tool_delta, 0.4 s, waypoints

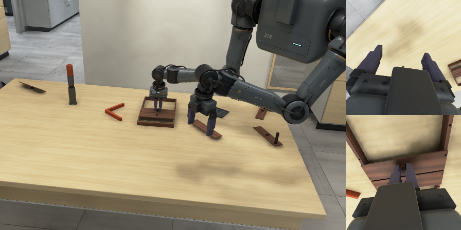R -34 851 1623, 0 100 0, 100 0 -6, 15. L 142 642 1092, 0 100 0, -64 0 77, 94. Base. Camera 893, 3 48 88, 100 -6 0

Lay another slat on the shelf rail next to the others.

R500501495500500500506 B500500500
